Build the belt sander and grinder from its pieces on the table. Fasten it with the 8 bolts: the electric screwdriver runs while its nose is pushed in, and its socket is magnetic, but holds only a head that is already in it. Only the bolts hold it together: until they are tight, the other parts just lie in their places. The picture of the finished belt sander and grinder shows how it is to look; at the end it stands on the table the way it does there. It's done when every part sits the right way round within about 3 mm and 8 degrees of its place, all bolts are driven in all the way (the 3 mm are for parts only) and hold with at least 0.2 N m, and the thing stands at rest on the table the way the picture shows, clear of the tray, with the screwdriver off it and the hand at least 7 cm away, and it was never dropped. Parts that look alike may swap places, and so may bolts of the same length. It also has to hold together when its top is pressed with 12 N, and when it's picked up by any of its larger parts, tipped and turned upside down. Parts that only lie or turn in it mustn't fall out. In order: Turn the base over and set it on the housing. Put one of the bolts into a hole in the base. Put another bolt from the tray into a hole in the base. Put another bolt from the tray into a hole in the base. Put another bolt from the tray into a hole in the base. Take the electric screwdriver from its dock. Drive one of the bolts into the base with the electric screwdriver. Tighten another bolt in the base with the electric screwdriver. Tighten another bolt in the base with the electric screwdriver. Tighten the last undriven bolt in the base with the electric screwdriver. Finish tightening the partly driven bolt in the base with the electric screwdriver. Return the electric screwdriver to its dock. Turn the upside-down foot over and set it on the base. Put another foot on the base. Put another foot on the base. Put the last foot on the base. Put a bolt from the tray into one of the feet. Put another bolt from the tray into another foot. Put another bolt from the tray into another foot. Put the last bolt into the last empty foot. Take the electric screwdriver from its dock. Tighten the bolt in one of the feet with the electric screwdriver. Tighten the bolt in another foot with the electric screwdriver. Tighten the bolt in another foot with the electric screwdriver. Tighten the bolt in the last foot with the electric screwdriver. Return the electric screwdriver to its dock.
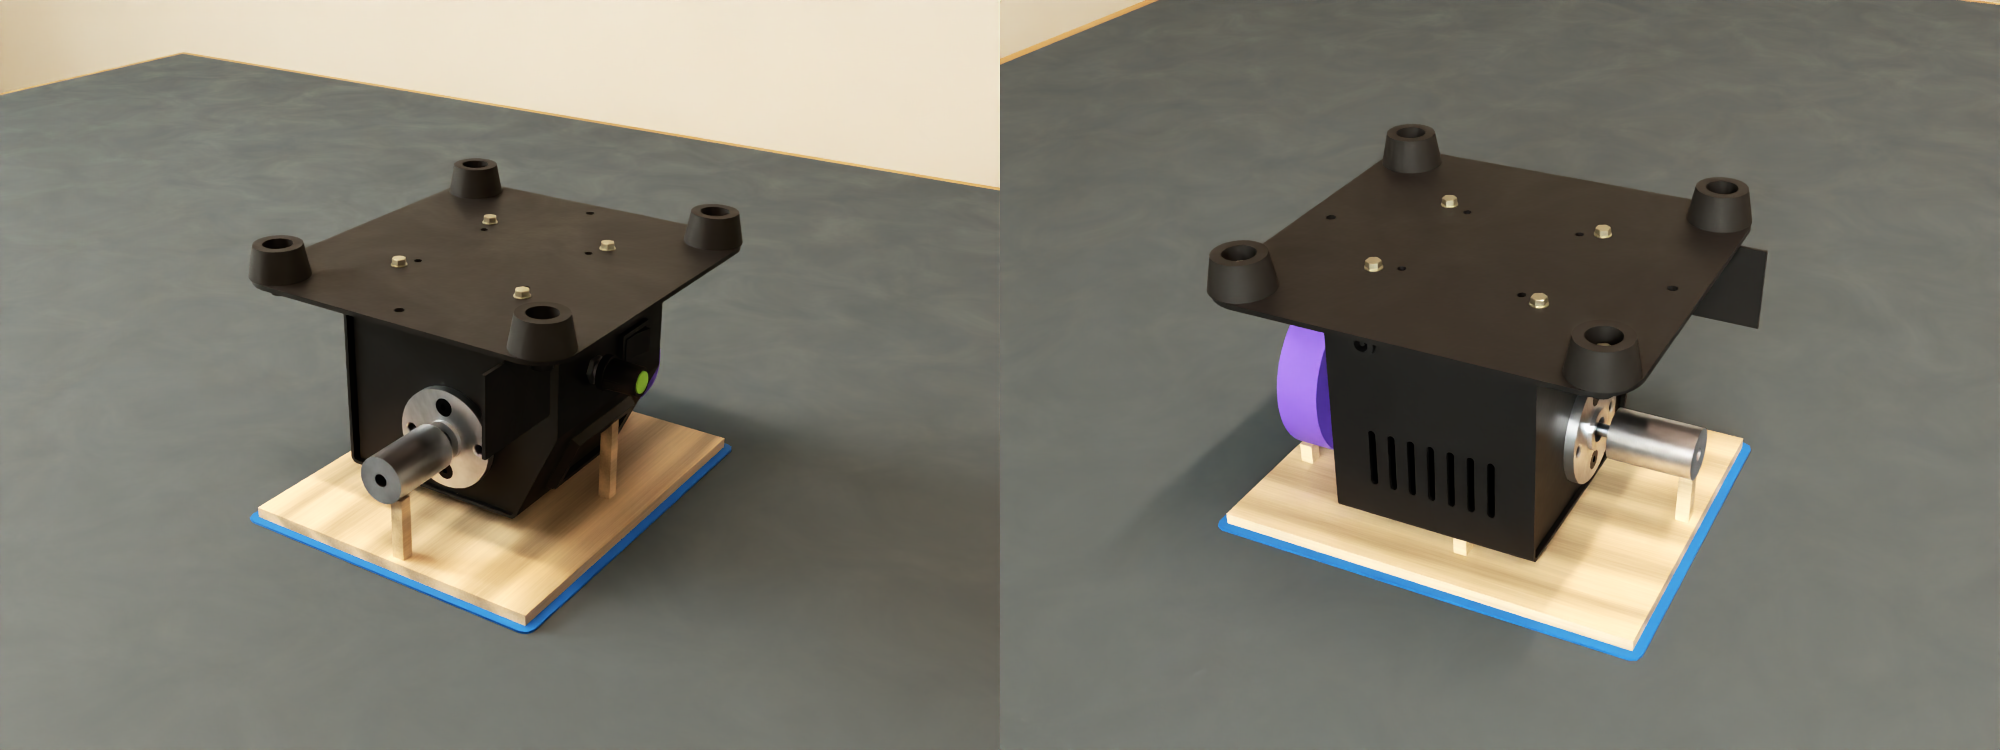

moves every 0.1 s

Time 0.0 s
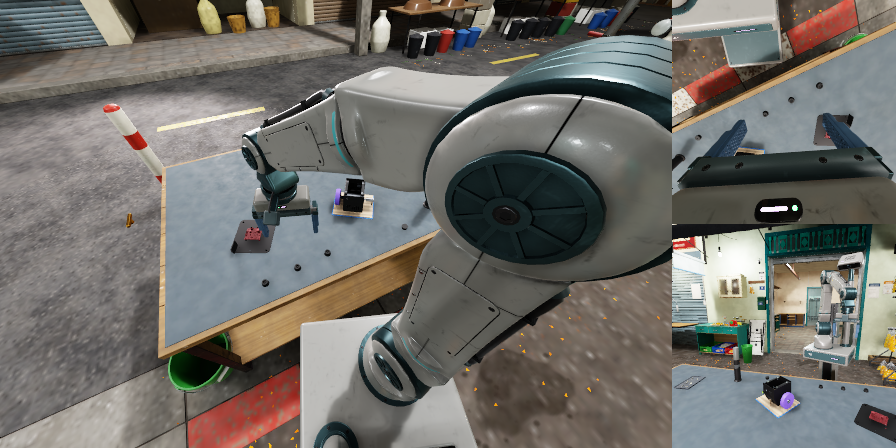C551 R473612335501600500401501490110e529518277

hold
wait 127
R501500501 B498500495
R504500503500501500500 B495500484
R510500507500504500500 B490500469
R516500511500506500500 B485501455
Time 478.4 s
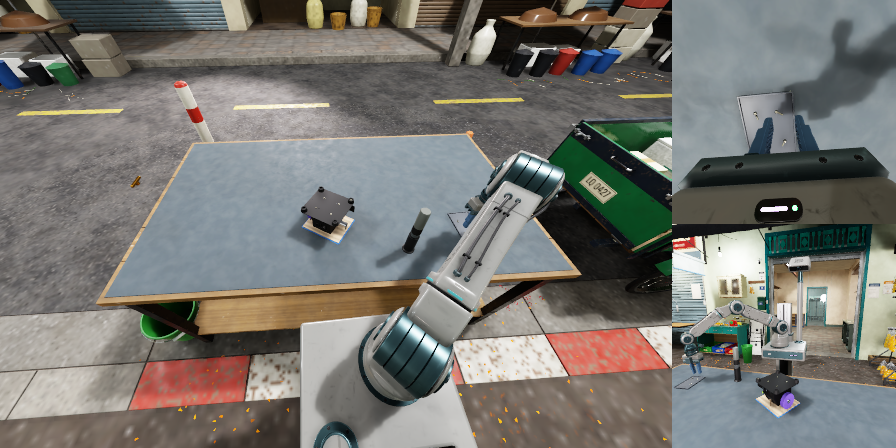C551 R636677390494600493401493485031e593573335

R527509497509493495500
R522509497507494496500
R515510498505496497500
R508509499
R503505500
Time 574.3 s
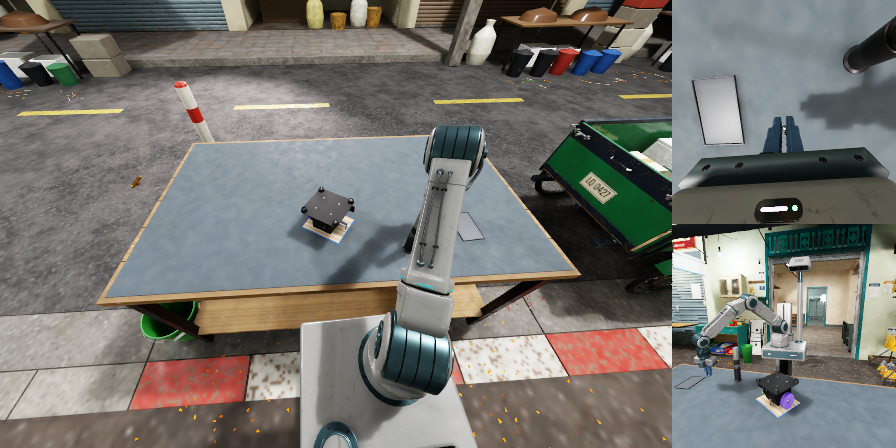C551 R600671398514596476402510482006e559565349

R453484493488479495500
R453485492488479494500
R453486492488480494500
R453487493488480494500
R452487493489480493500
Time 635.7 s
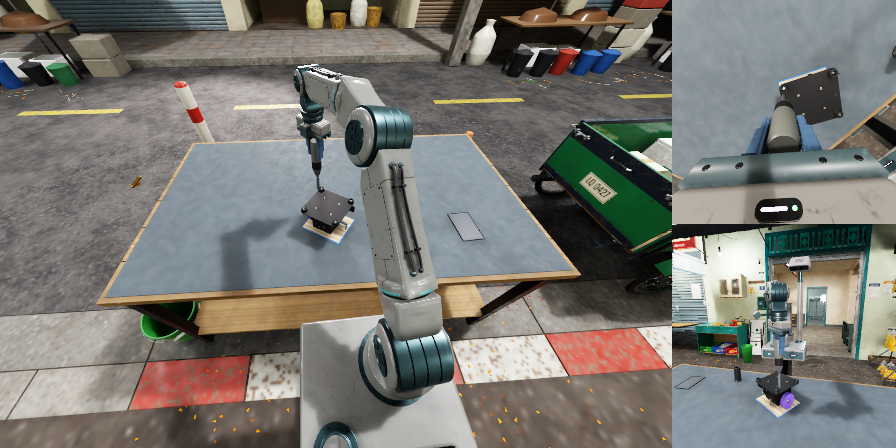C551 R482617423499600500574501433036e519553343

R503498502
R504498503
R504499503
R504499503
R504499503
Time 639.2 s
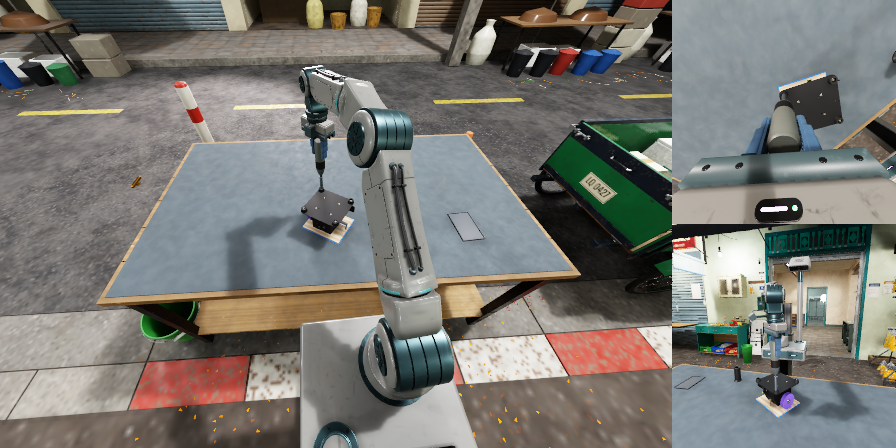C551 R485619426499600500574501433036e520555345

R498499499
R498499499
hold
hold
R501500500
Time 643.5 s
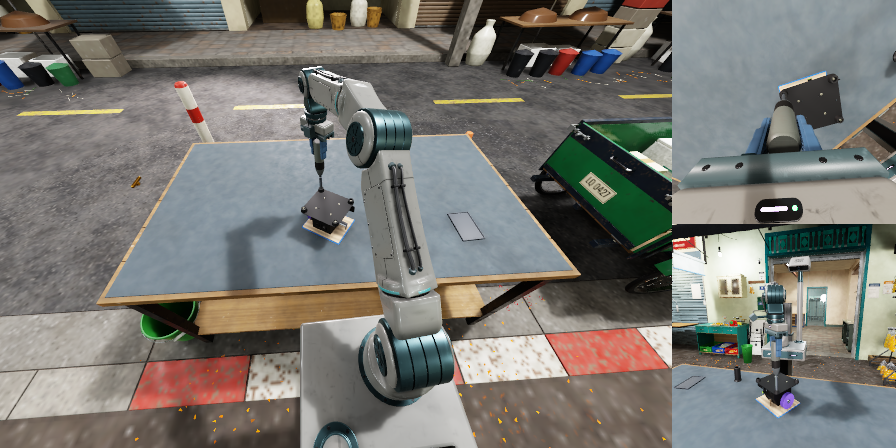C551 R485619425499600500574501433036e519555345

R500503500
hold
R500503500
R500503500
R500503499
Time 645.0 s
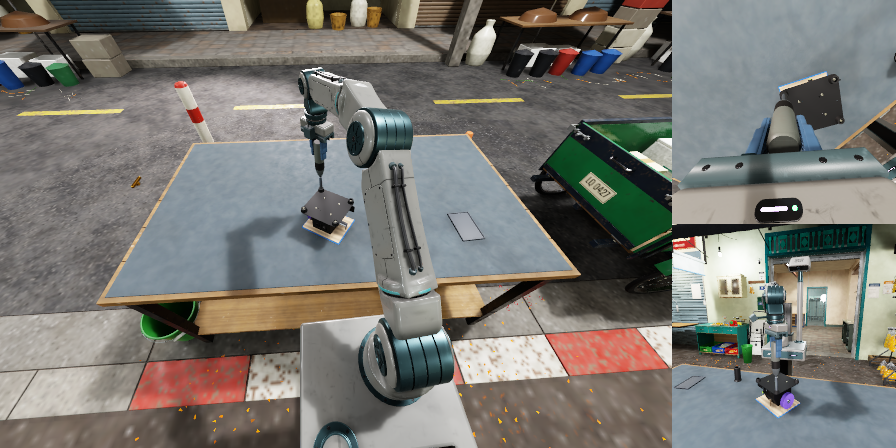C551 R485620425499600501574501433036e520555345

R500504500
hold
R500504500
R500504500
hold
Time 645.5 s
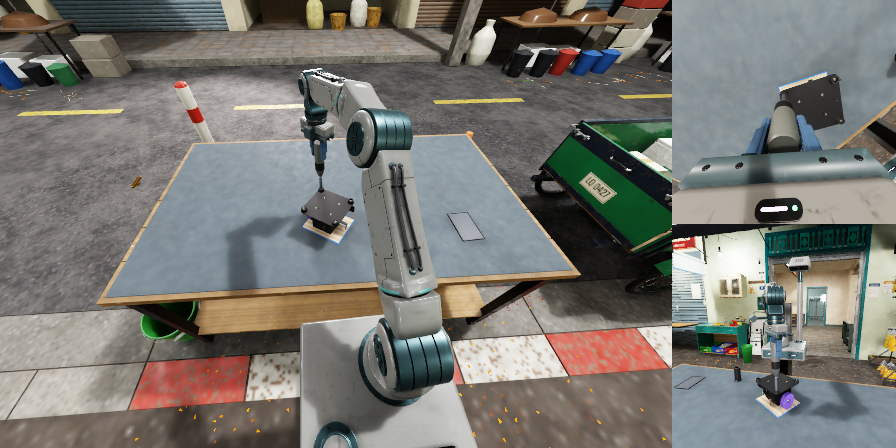C551 R485620426499600501574501433036e520555345

R500505500
hold
hold
hold
R500505500
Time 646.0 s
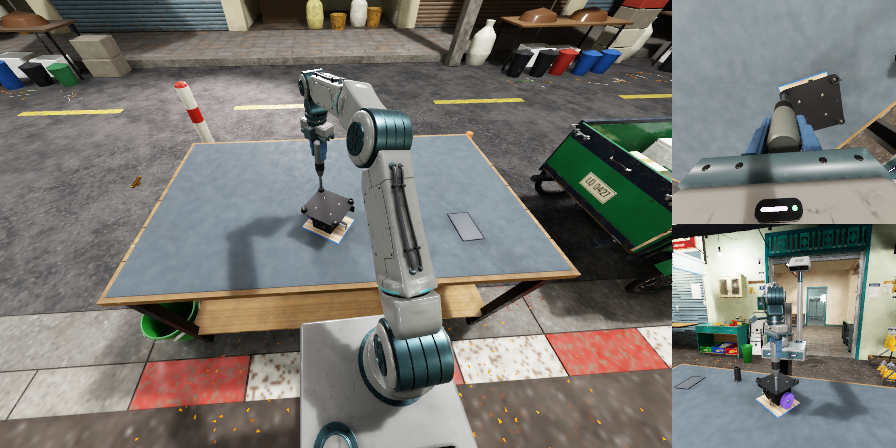C551 R485621426499600501574501433036e520555345

hold
hold
hold
hold
R500505500
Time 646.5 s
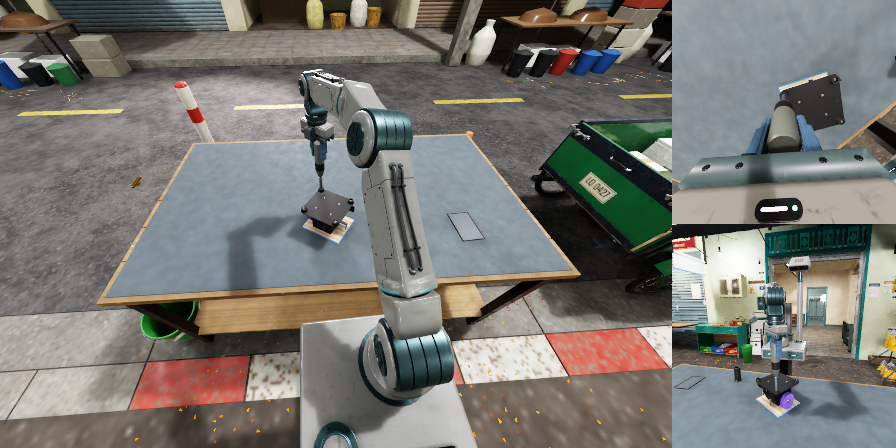C551 R485621426499600501574501433036e520555345

hold
hold
hold
R500505500
hold
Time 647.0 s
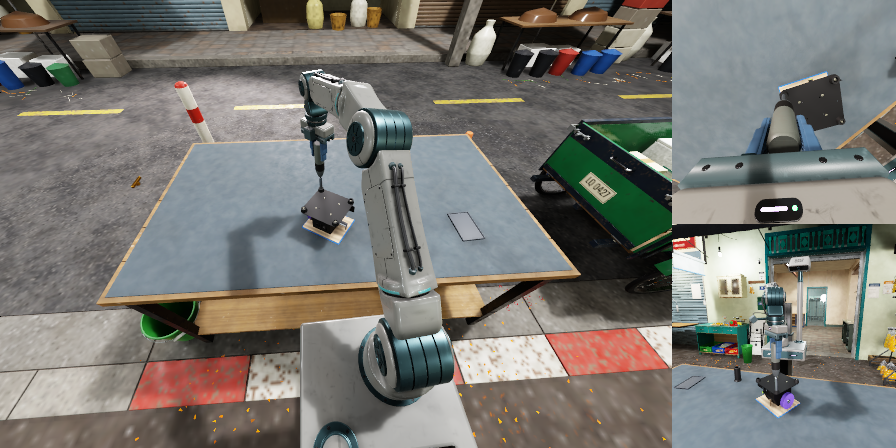C551 R485621426499600501574501433036e520555345

hold
R500505500
hold
hold
R500505500
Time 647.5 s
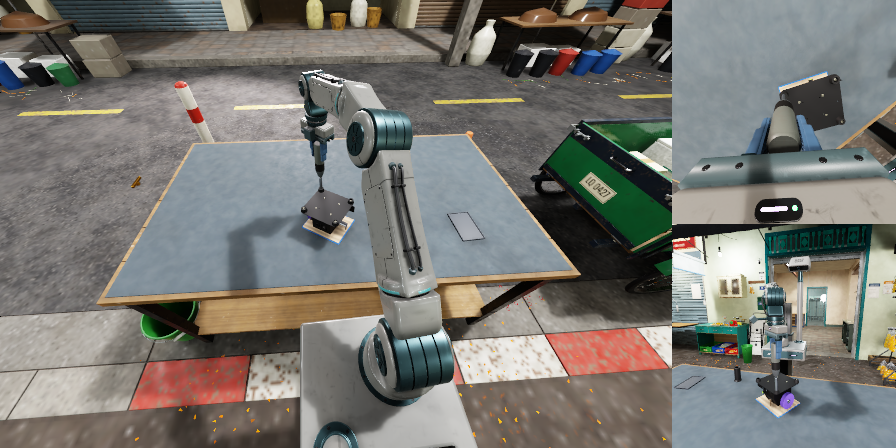C551 R485621426499600501574501433036e520555345

hold
hold
R500505500
hold
hold
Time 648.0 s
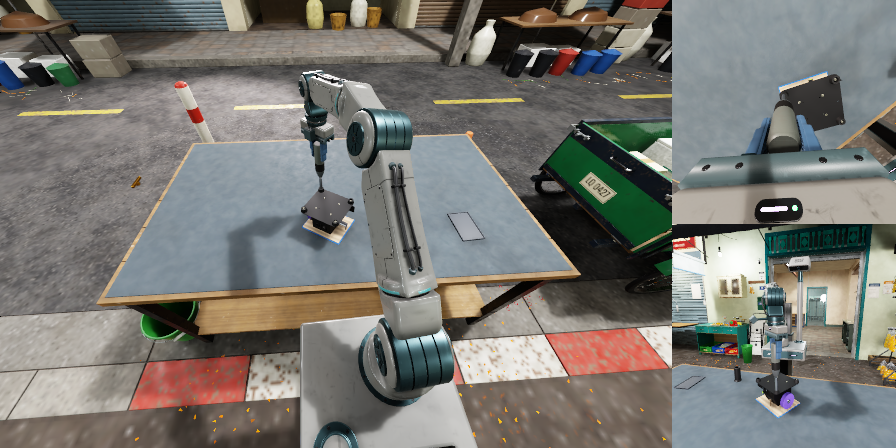C551 R485621426499600501574501433036e520555345

R500505500
hold
hold
hold
Re505502502
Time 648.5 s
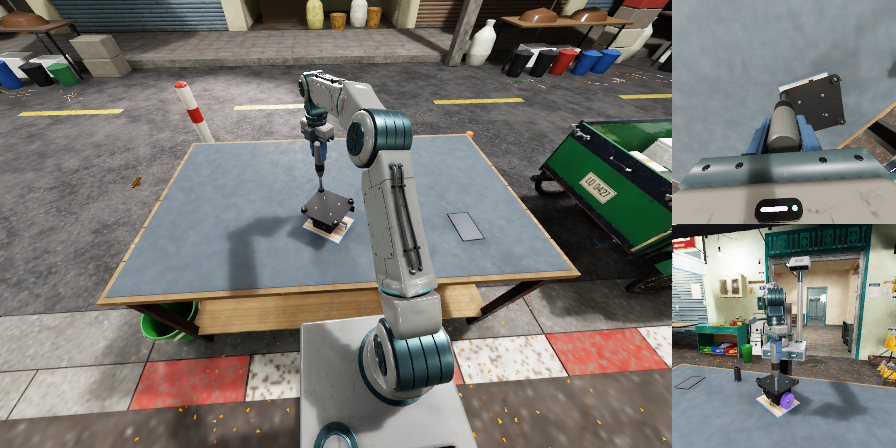C551 R485622426499600501574501433036e520555345

hold
hold
hold
R500505500
hold
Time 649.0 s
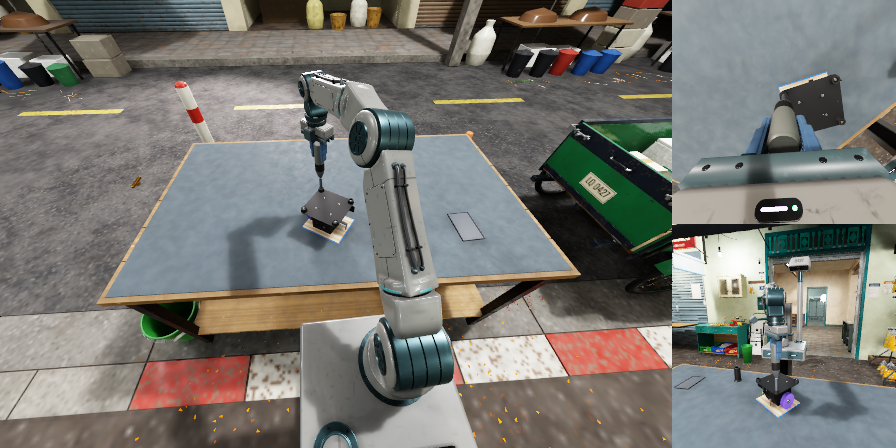C551 R485622426499600501574501433036e521555346

hold
hold
R500506500
hold
hold
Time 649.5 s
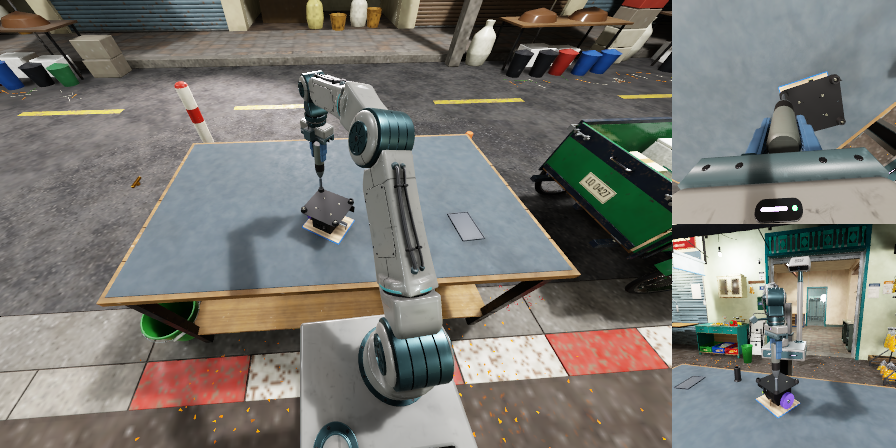C551 R485622426499600501574501433036e521555346

hold
hold
hold
hold
hold
hold
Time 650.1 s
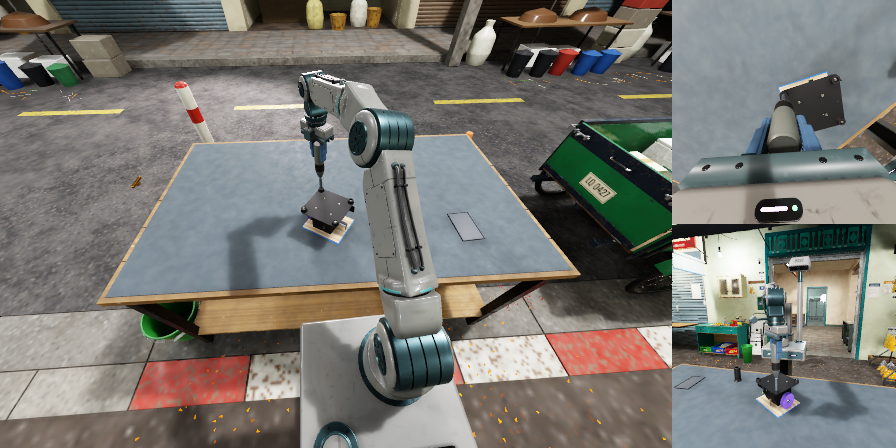C551 R485622426499600501574501433036e521555346

hold
hold
R500500500
R500492500
R497484495
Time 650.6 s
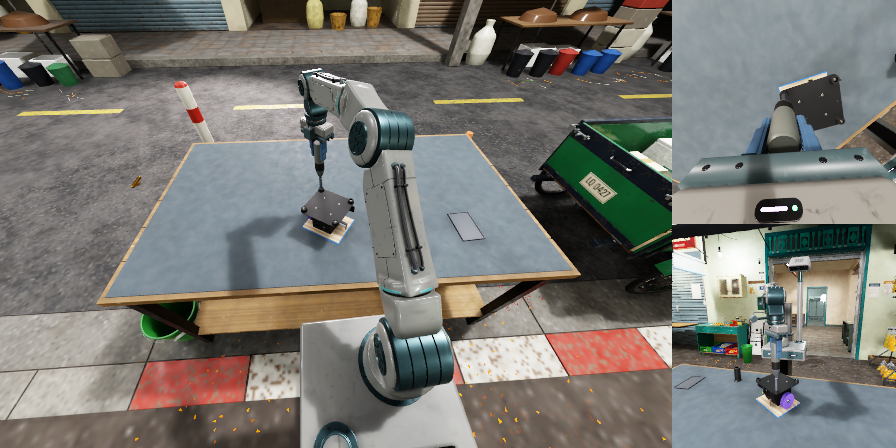C551 R485620425499600500574501433036e521555345

R491478486
R483480472
R478490464
R477497461
R477500460
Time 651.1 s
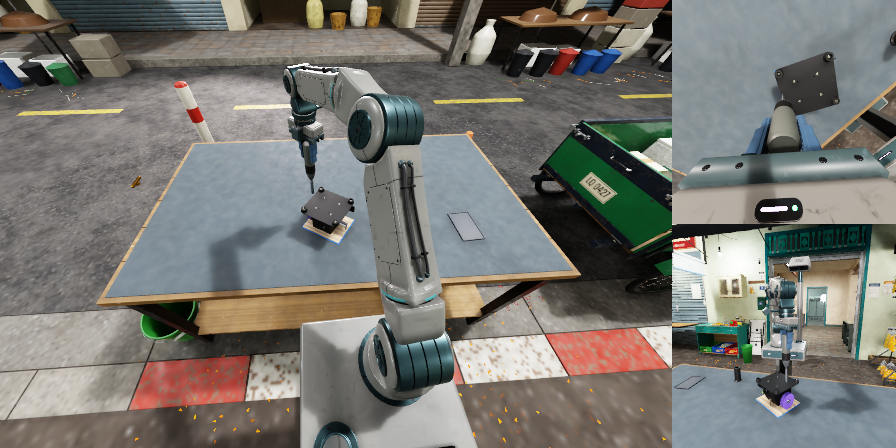C551 R476614412499600500574501433036e520545335

R480500464
R482500469
R485500474
R488501479
R492503487
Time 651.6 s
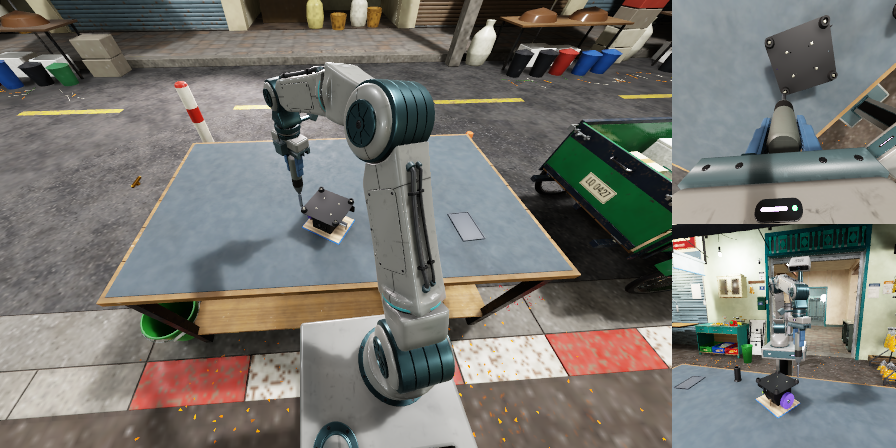C551 R467615396499600500574501433036e518538327

R496505494
R499505498
hold
hold
hold
hold
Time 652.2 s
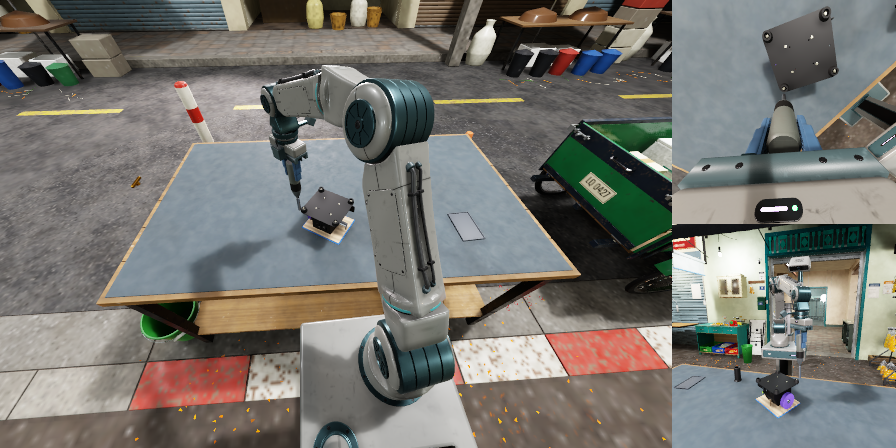C551 R466618394499600500574501433036e518538326

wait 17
R502499501
R503499502
R504498503
R504498503
R504499503
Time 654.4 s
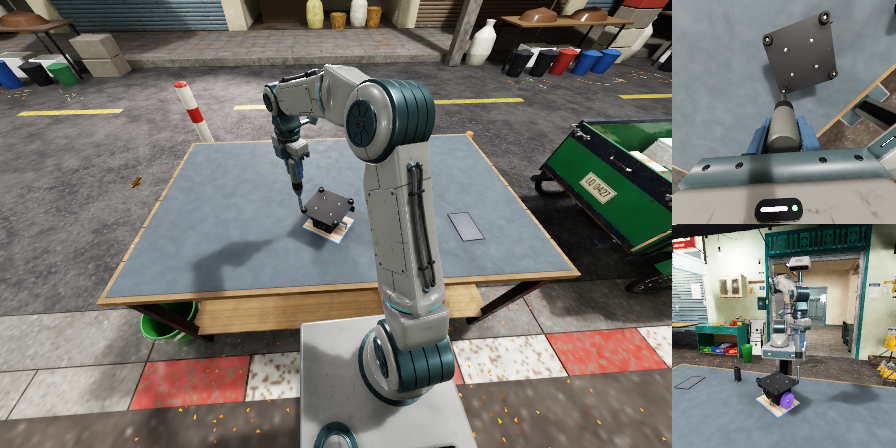C551 R467618396499600500574501433036e518538327

R504499503
R503498503
R503498503
R502499503
R502499502
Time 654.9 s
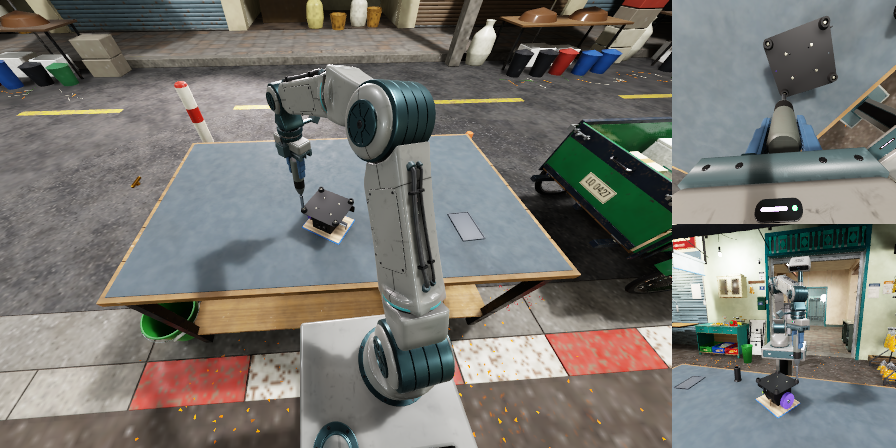C551 R469618397499600500574501433036e519538327

hold
R501500500
hold
R501501500
hold
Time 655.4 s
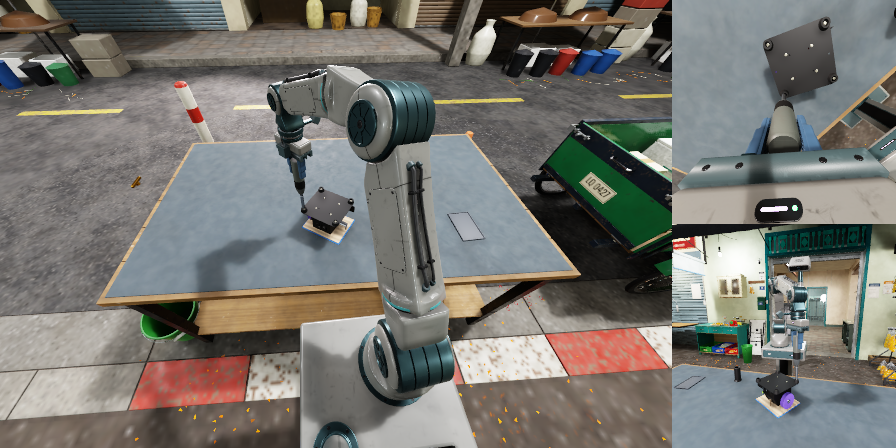C551 R469618398499600500574501433036e519538328

R501501500
R500501500
R500501499
R500498499
hold
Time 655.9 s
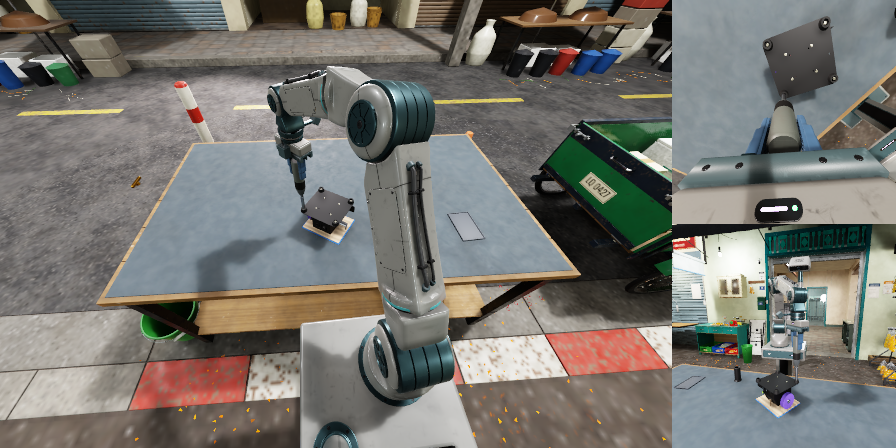C551 R469619398499600500574501433036e519539328

hold
hold
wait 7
R501500500
R500501500
R500501500
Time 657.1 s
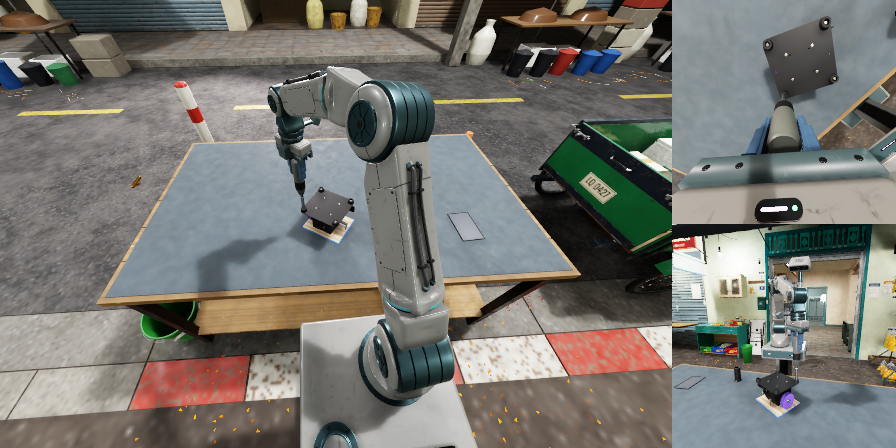C551 R469619398499600500574501433036e519539328

R499501499
R499501499
R499501498
R500501498
R501501498
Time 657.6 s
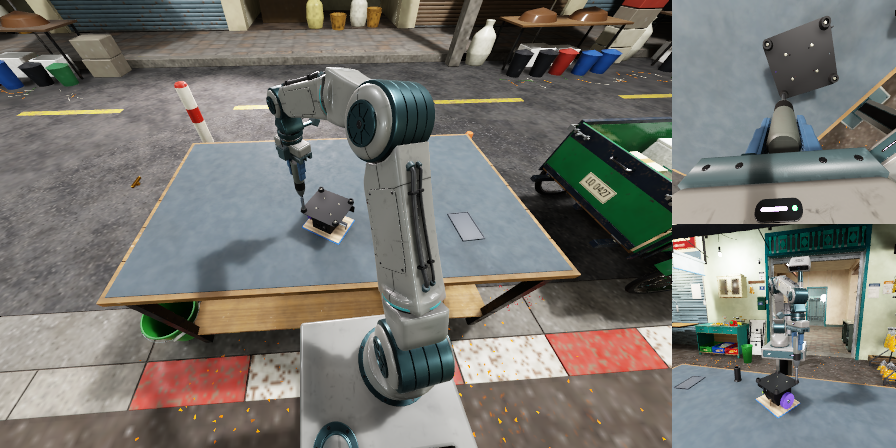C551 R469619397499600501574501433036e519538328

hold
R501501500
R501500501
hold
hold
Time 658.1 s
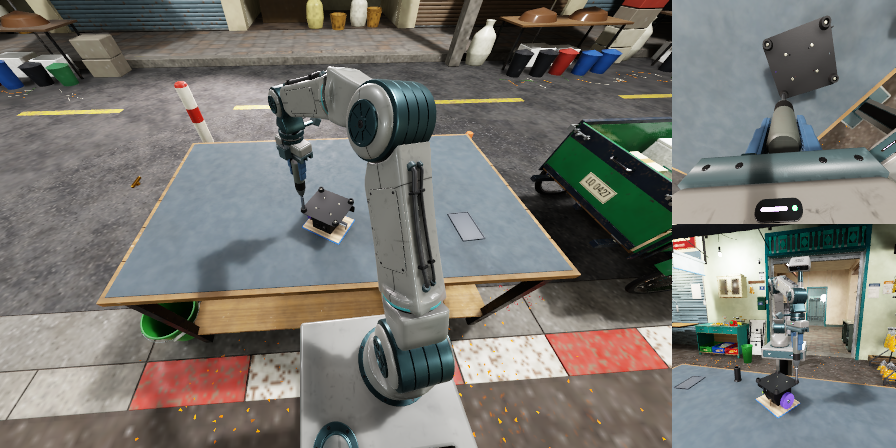C551 R469619398499600500574501433036e519538328

hold
hold
hold
hold
hold
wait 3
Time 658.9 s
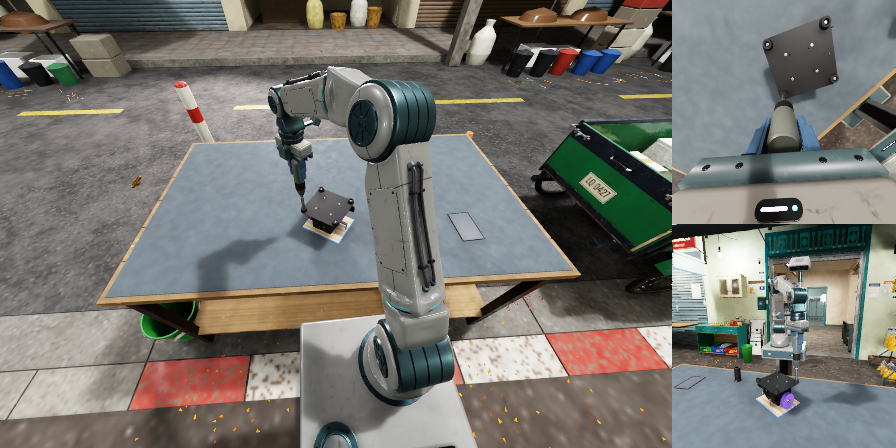C551 R469619398499600500574501433036e519538328

hold
R499501499
R499502499
R500503500
R500504500
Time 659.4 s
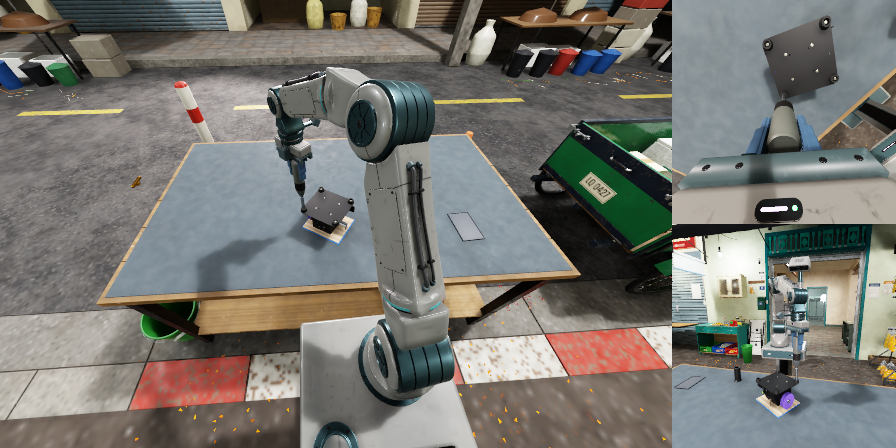C551 R469620398499600501574501433036e519538328

hold
R500503500
R500504500
hold
hold
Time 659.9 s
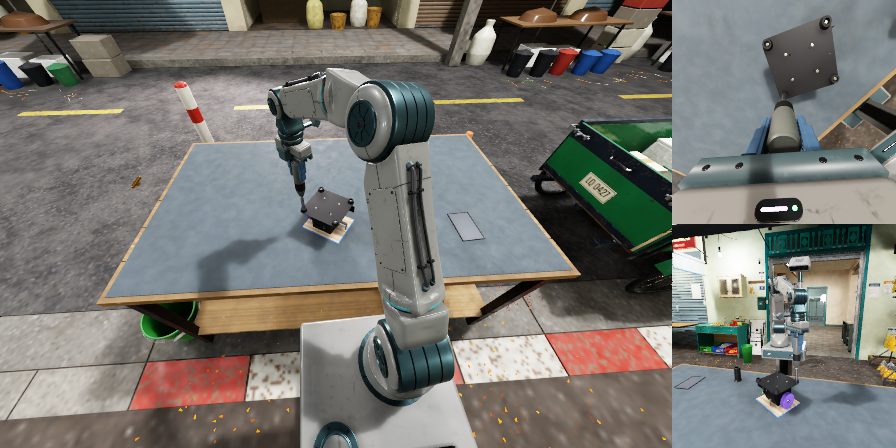C551 R469620398499600501574501433036e519539328

R500504500
hold
hold
R500504500
hold
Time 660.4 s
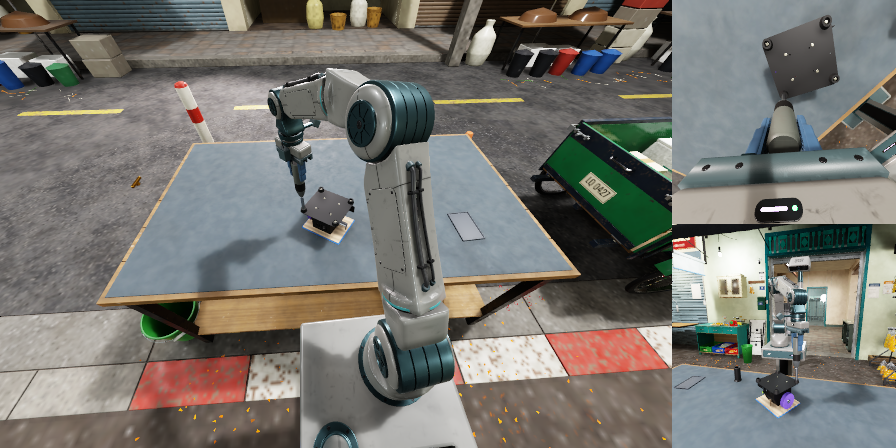C551 R469620398499600501574501433036e519539328

R500504500
hold
hold
R500505500
hold
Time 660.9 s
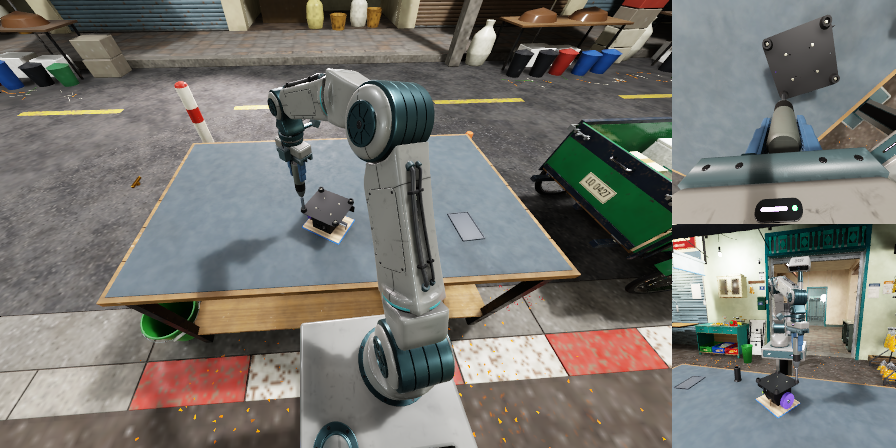C551 R469621398499600501574501433036e519539328

R500504500
hold
hold
hold
R500504500
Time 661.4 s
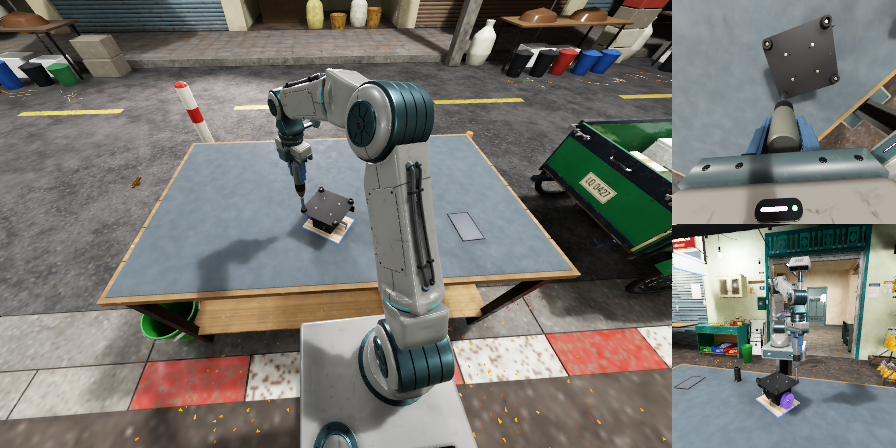C551 R469621398499600501574501433036e519539328

R500505500
hold
hold
R500504500
hold
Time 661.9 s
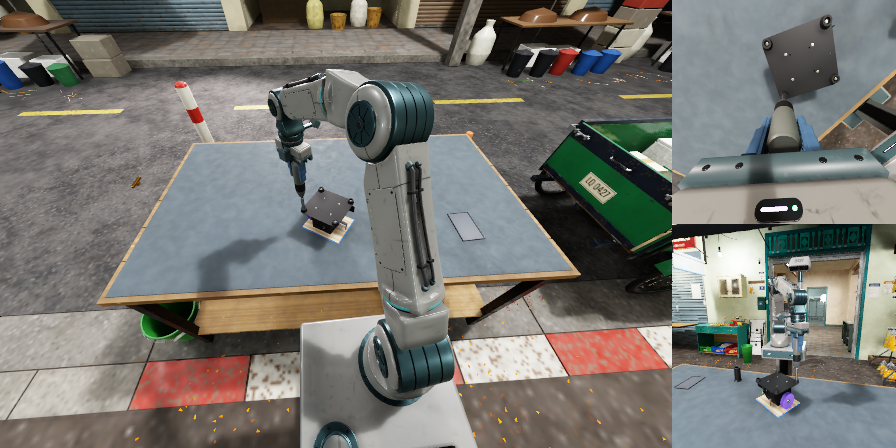C551 R469621398499600501574501433036e519539328

hold
R500504500
R500505500
hold
hold
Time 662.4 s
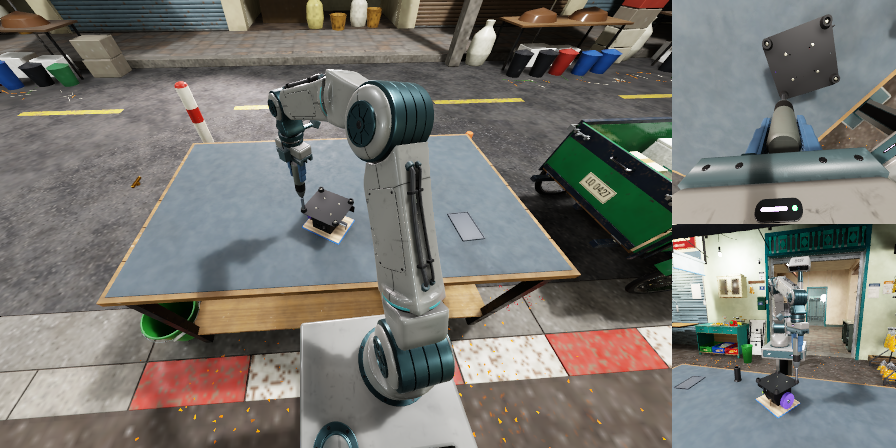C551 R469621398499600501574501433036e519539329

hold
hold
hold
Re506502504
hold
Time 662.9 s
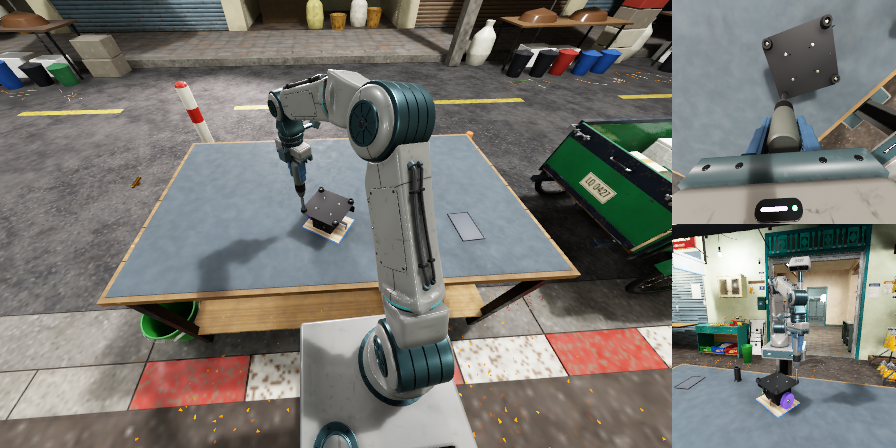C551 R469621398499600501574501433036e519539329

hold
hold
hold
hold
hold
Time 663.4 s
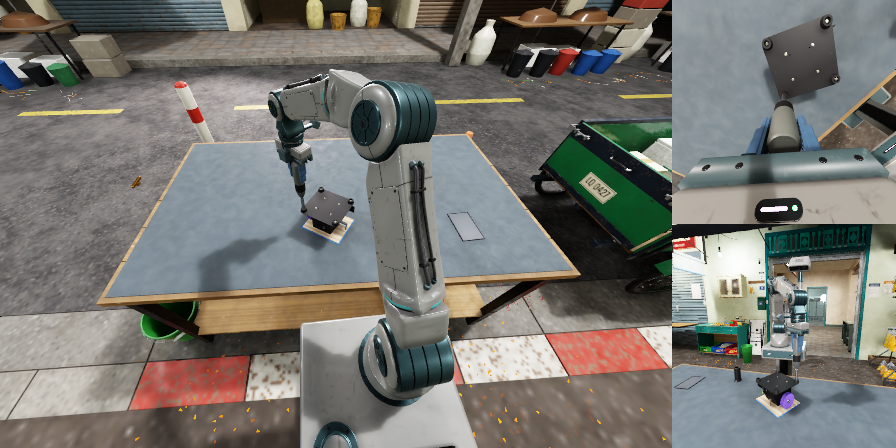C551 R469621398499600501574501433036e520539329

R500504500
hold
hold
hold
R500505500
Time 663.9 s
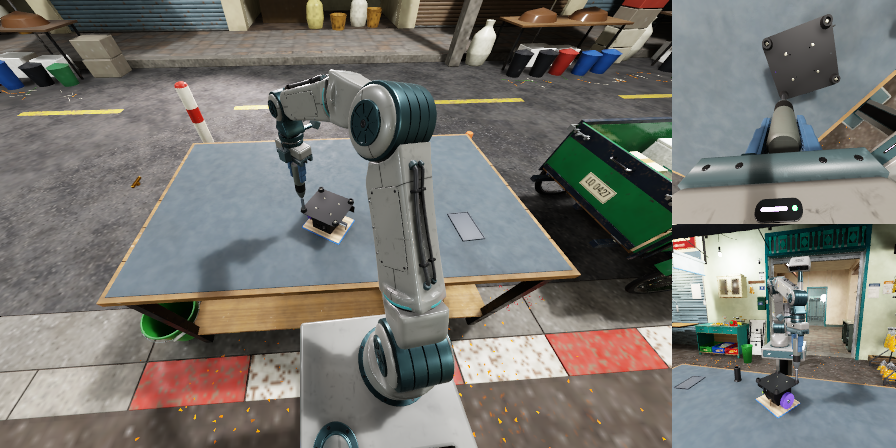C551 R469622398499600501574501433036e520539329

hold
hold
hold
hold
hold
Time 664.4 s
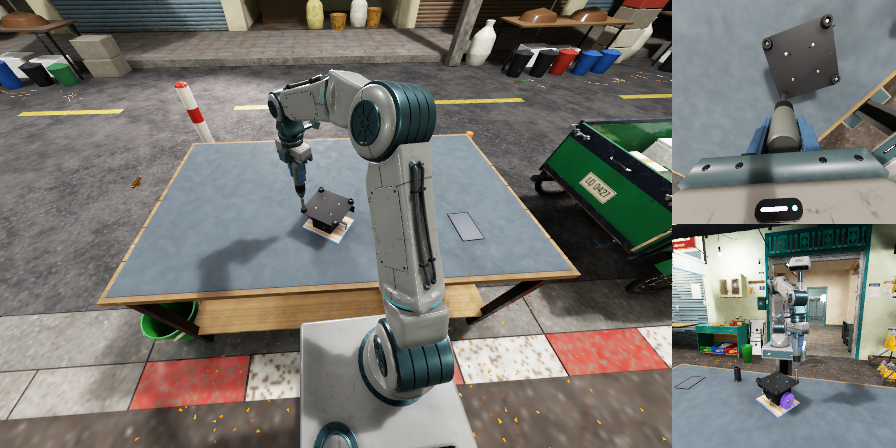C551 R469622398499600501574501433036e520539330

hold
hold
hold
R501504500
R501498500
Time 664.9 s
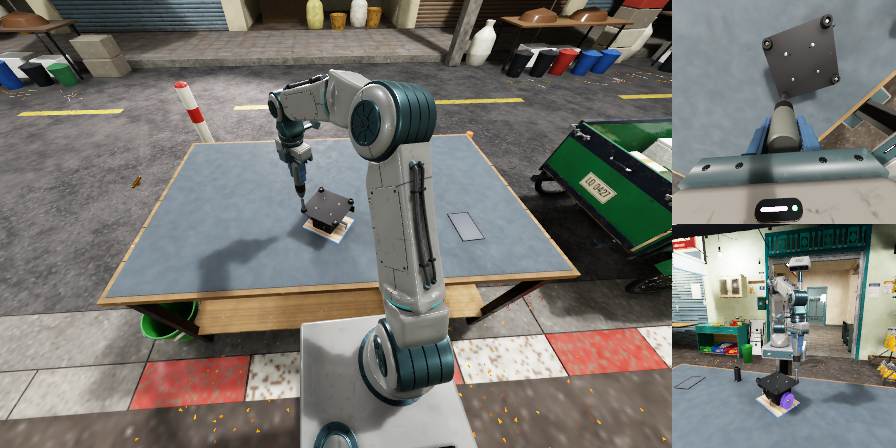C551 R469622398499600501574501433036e520539329

R501490501
R505483498
R512477492500501500500
R524481482
R532489475
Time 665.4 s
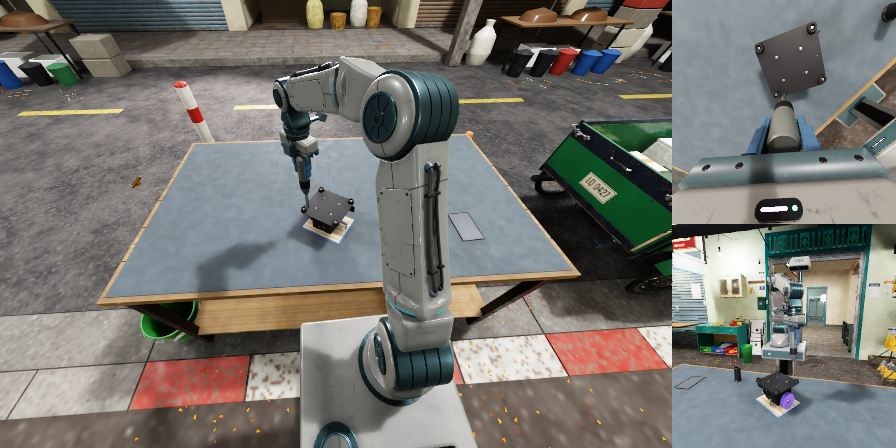C551 R476614393499600501574501433036e524535324

R535497473
R534499474
R530500478
R526499482
R522499485
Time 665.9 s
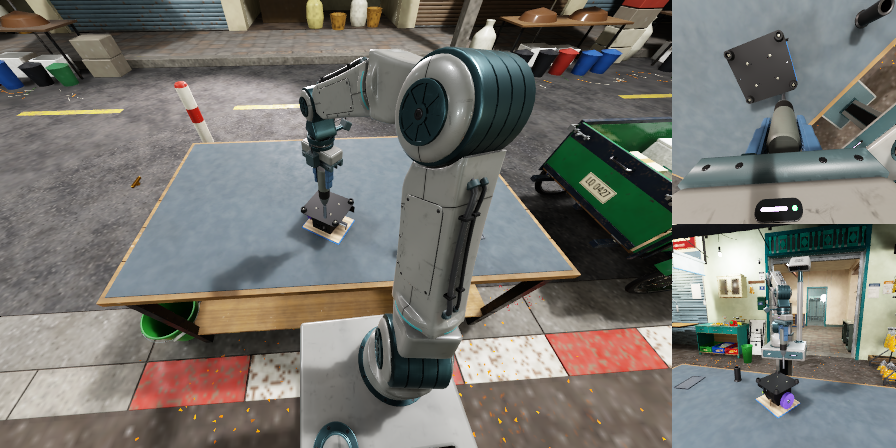C551 R492614381499600500574501433036e531526309

R520501487
R513504491
R506507497
R501506500
hold
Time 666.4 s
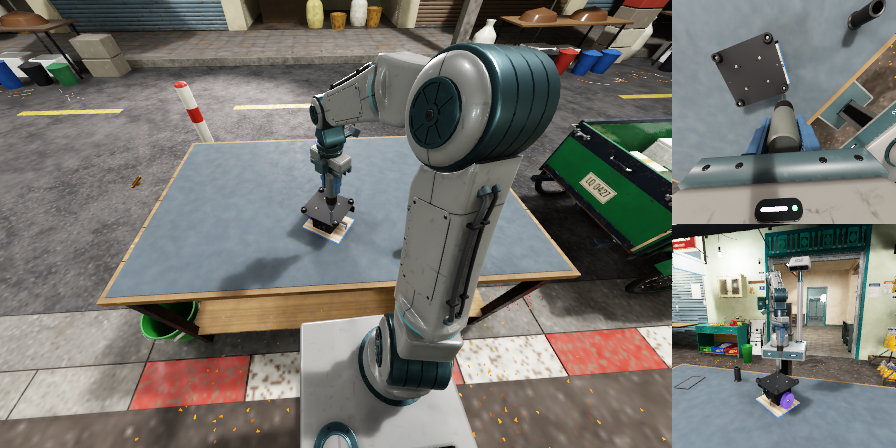C551 R496617378499600500574501433036e533524305

hold
hold
hold
hold
hold
hold
R500499500
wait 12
R501499501
R503500503
R504500504
